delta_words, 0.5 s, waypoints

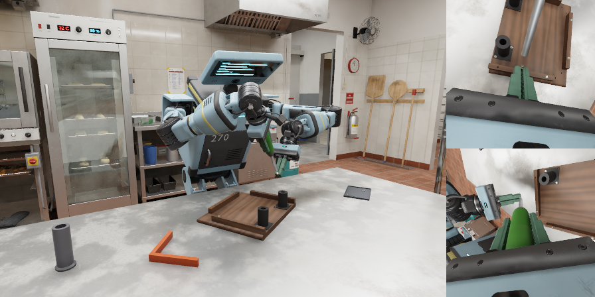R 151 168 951, 34 77 54, -34 64 -69, 33. L 214 301 1059, -36 75 -55, -84 -2 54, 2. Base. Camera 421, 0 19 98, 100 1 0

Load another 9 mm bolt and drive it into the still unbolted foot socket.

R up 1 tipaway 0 close 10 L left 3 up 8 near 6 open 2 B500500500
